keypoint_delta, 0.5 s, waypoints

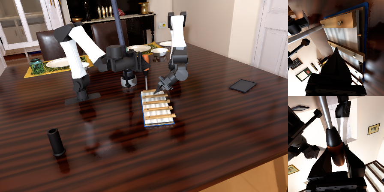R -13 368 1056, 81 0 59, -59 -2 81, 37. L 25 502 995, -79 61 -8, 58 69 -43, 0. Camera 542, -3 46 89, 100 7 0

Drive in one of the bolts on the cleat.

R501501502492499510503499493 L500500500502503498497497502
